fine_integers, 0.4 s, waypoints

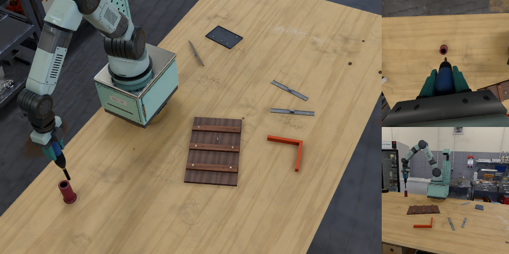R 23 -469 279, -2 -2 -100, -16 99 -2, 36. Camera 917 -1001 1465, -37 53 -77, 86 51 -6
2252,-46906,27885,2522,-31107,263,3586

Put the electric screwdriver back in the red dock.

234,-48334,27152,2513,-31074,204,0
